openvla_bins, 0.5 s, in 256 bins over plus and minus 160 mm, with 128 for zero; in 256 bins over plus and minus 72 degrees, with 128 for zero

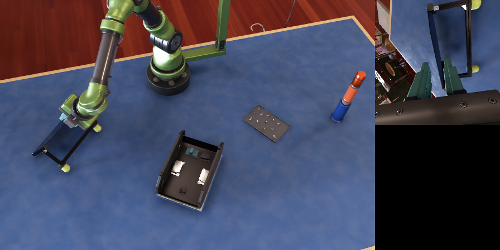R -363 -17 1121, -56 20 81, 69 65 32, 25. Camera 1086, 0 -57 -82

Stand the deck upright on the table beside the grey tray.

116 133 146 128 128 128 69
